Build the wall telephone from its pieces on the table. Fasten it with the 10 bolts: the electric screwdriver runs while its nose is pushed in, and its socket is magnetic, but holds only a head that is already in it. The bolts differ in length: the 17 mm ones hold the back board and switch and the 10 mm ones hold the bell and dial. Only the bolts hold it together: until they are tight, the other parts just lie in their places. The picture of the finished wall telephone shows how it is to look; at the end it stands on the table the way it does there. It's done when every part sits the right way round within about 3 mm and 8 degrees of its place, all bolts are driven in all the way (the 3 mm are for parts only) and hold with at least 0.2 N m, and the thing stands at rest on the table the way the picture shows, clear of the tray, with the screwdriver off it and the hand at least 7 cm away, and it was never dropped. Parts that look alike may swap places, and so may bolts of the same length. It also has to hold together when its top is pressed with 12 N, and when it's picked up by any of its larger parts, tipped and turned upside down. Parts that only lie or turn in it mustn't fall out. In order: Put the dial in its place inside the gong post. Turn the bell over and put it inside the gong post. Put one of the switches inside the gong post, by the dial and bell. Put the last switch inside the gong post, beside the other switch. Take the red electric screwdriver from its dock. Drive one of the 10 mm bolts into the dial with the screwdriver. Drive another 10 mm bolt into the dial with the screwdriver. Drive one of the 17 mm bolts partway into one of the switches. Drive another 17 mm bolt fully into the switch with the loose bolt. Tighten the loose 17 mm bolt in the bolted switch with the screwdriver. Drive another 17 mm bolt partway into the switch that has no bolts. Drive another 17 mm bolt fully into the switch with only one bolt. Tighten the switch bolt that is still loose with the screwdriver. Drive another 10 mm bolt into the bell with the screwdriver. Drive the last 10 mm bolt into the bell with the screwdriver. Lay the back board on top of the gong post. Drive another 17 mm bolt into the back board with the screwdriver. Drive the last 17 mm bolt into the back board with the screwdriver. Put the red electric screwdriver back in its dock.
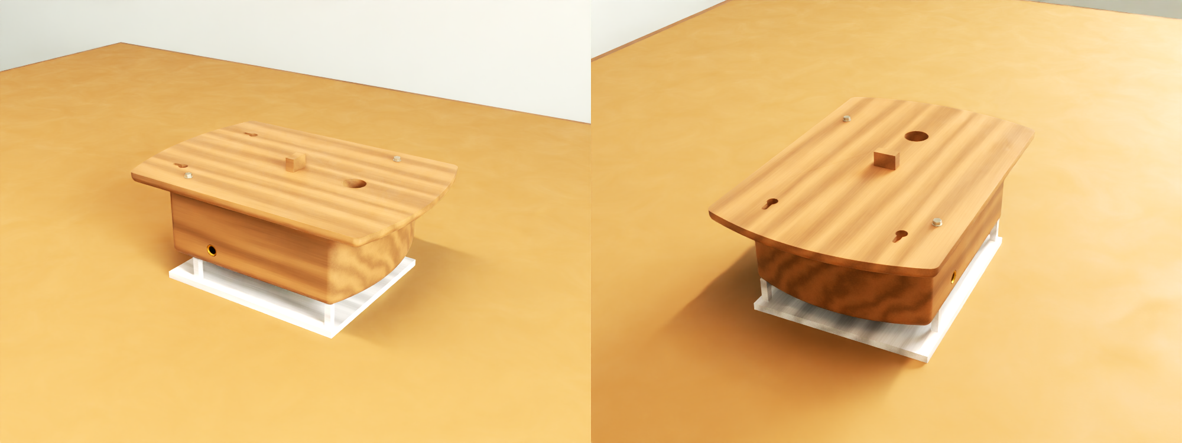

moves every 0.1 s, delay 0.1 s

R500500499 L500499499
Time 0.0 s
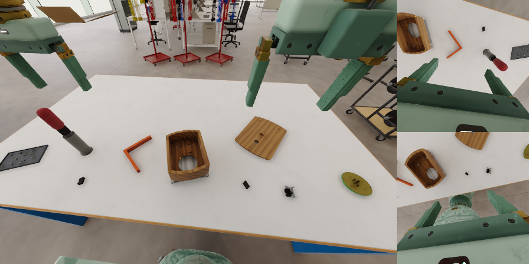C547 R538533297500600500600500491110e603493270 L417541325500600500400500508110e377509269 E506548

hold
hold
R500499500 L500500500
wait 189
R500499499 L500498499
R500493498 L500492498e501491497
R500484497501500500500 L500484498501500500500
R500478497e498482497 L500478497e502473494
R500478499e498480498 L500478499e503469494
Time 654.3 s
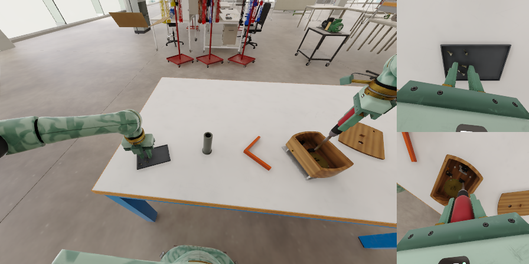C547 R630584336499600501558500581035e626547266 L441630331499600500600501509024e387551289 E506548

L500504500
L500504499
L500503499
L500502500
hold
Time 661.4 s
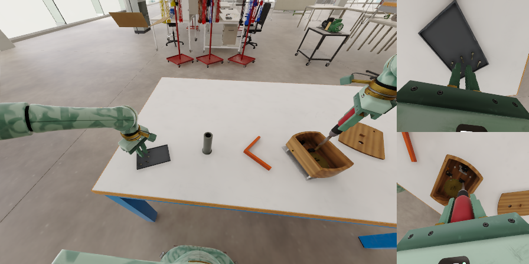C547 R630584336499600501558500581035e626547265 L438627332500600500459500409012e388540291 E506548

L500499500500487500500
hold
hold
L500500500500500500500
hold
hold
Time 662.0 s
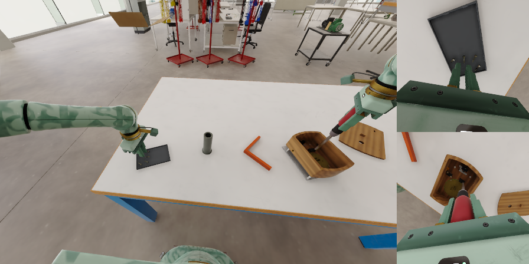C547 R630584336499600501558500581035e626546265 L438627332500600500481500402012e388539291 E506548

hold
hold
hold
hold
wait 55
L501500500500500500497
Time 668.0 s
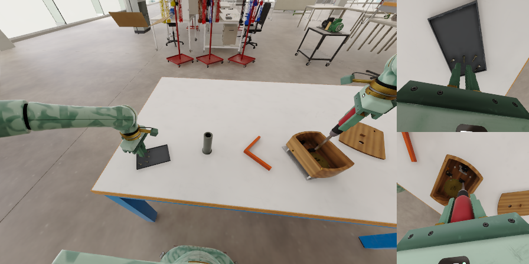C547 R630584336499600501558500581035e626546265 L438627332500600500481500402012e388539291 E506548

L502502499500498500508
L502504499500497500500
L501504499501497500500
L501504499501497500500
L502504499500497500500
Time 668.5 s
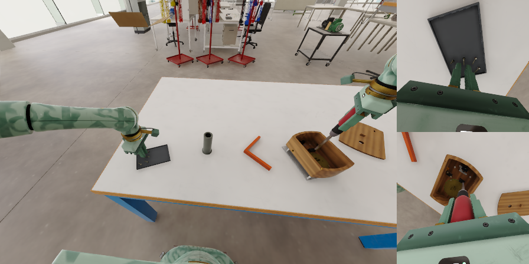C547 R630584336499600501558500581035e626546265 L438628332500600501485501401010e388540291 E506548

L502504500
L501505500500498500500
L501505499
L501504500
L500504500
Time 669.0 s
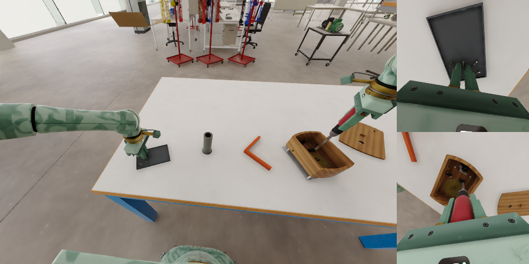C547 R630584336499600501558500581035e626546265 L439631331500600501488501401010e389541292 E506548

L500503500
L500502500
hold
hold
L500500499500500500497
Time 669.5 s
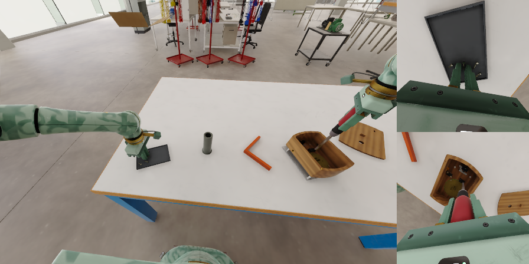C547 R630584336499600501558500581035e626546265 L439632332500600501488501401010e389542292 E506548

hold
hold
L500501500500500500497
hold
hold
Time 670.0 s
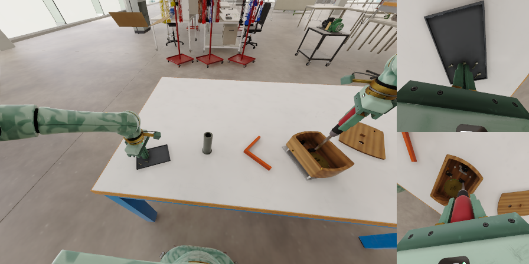C547 R630584336499600501558500581035e626546265 L439632331500600501488501401001e389542292 E506548

hold
hold
L500500500500500500508
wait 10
R499502499501499500500
R498502497502499499500
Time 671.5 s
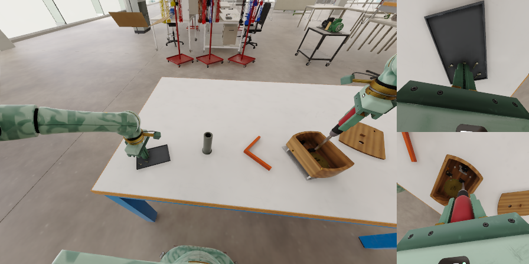C547 R630584336499600501558500581035e626546265 L439632331500600501488501401002e389542292 E506548

R496502494504500497500
R493501491507501495500
R491501488509500493500
R490502487510500492500
R490502487510500492500
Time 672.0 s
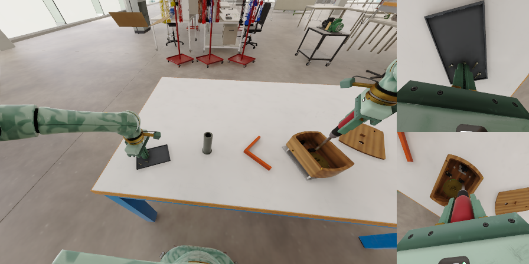C547 R627584332507599511557487581035e631548257 L439632331500600501488501401002e389542292 E506548

R491502488509500493500
R492502490507500495500
R494501492505500496500
R496500495503500497500
R498498497
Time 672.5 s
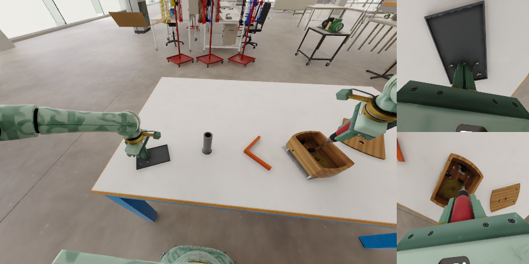C547 R622585326520594527554466577035e635548244 L439632331500600501488501401002e389542292 E506548

R498495498
R499493498
R499493499
hold
R500498500
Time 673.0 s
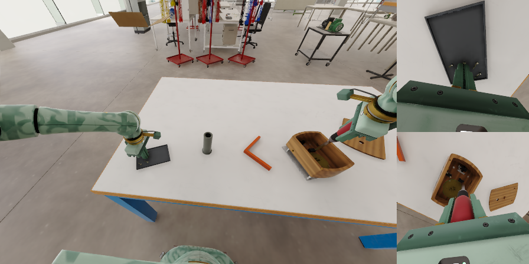C547 R622583326520594527554466577035e635547244 L439632331500600501488501401002e389542292 E506548

hold
hold
hold
hold
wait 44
R500493499 L501494499
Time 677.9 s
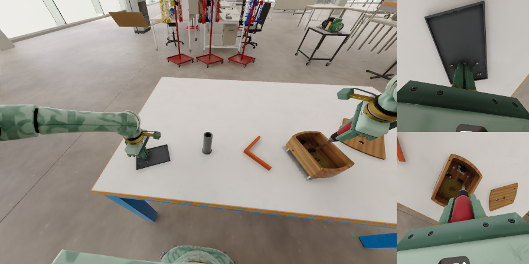C547 R622583326520594527554466577035e635547244 L439632331500600501488501401002e389542292 E506548

R500485499 L501484499500502500500
R500478499 L503482500503510499500
R499474499 L506487501505519498500
R497475500 L509492501507527497500
R493478500 L511495501510532497500
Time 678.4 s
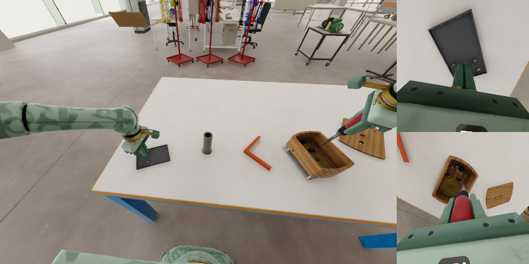C547 R622574326520594527554466577035e635545246 L441626332502600506468506405002e387540290 E506548

R484484501 L511496500511534499500
R471490502499500501500 L512496500512534500500
R463494503498499502500 L511496501512534500500e495500494
R460495503497499502500 L511496501512534501500
R459494502497500502500 L512495501514533503500
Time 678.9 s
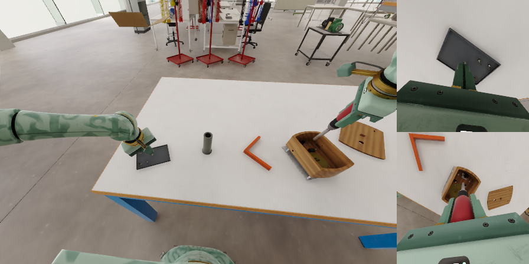C547 R608568327519595525554469578035e633543253 L447624333513597522418523448002e384542287 E506548

R459494502498500502500 L512495501515532504500
R459494502498500502500e487495524 L511495501515532505500
R460494502498500502500 L511495500515532506500
R460494502498500502500 L511495500516531508500
R459494502498500503500 L511495500517531509500
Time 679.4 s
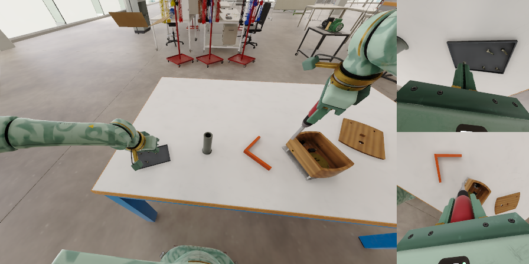C547 R586565328516597521555474579035e625539267 L454622334522590538403519512002e382544285 E506548

R459495501498500503500 L512495500517530509500e500500500
R459495502498500502500 L511495500518529510500
R460494502498500502500 L511495500519529511500
R459494502498499502500 L511495500519528512500
R460494502498499502500e474493521 L511494500520526513500
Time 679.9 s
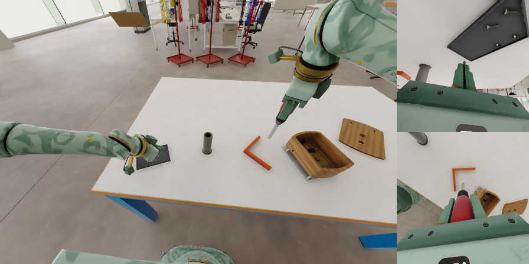C547 R563563330512598516557480580035e614532279 L460619334531580552425486565002e382545284 E506548

R460495502498500502500 L512494500520526514500
R460495502498500502500 L512494500521525515500
R460495502498500502500 L511494500521524516500e505501506
R459494502498500503500 L511494500521523517500
R460494502498500503500 L511494501522522518500
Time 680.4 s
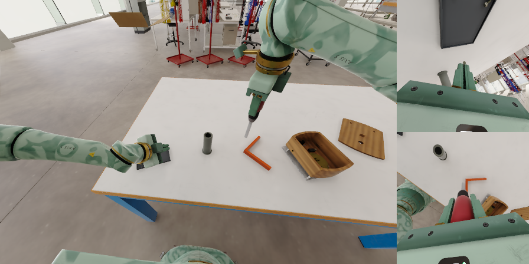C547 R541561331508599512557486581035e599527290 L467616335537567564473442577002e383546286 E506548

R460493502498500502500 L511494500523521518500
R459494502498500502500e466497512 L511494499523520518500e505508503
R459494502499500502500 L511494499523519519500
R460495502499500502500 L511494500524518520500e506510504
R461494503498500502500 L511494500524516521500
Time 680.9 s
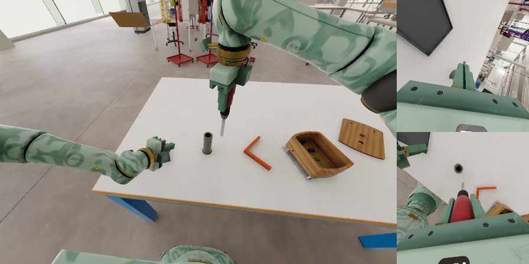C547 R516558332505600507558492581035e576523298 L474612335544549575531413539002e387549290 E506548

R460494503498499502500 L511494499524515521500e506512502
R460494503499499503500 L510493499525514522500
R461494502499500503500 L510493499526513522500e509510505
R465495503498500502500 L511494499525512523500e508512504
R469496503499500502500 L511494499525511523500
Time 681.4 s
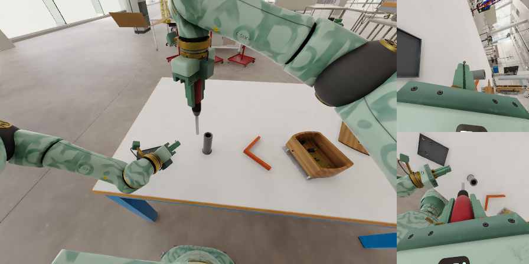C547 R496557334501600502557497582035e559522299 L479610335547533582567426492002e391554292 E506548

R476499501500500502500 L511494499526509523500e509512503
R486504500 L511493498526508524500
R494508500500500501500 L511493498525506524500
R499509500 L511493500525505523500e511511505
R500507499 L509495500520503519500
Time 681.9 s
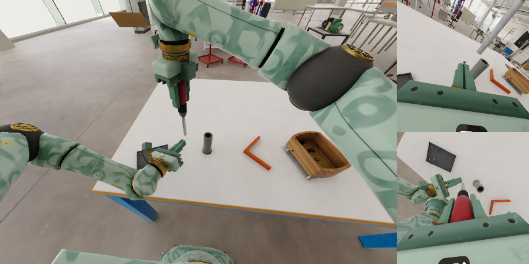C547 R487559334499600501557499582035e548523298 L486606335549512586587483453002e398560295 E506548

R500504499 L505497498513502512500
L502497498507501506500
R501499499
hold
hold
hold
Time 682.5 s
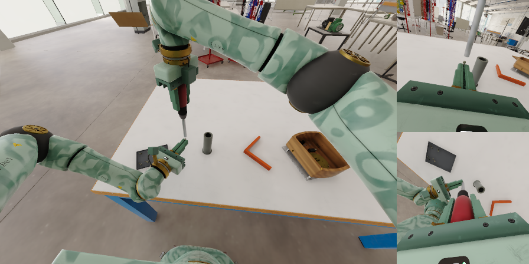C547 R487561334499600501557499582035e549524299 L487605334549507587587500451002e400561296 E506548

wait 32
R500499499
R499501499
R498503499
R499503499
R500503499
R500502499
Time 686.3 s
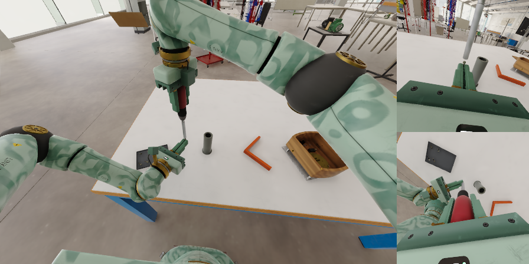C547 R487562334499600501557499582035e549526299 L487605334549507587587500451002e400561296 E506548

hold
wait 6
R500499499
hold
R501500499
R501501499
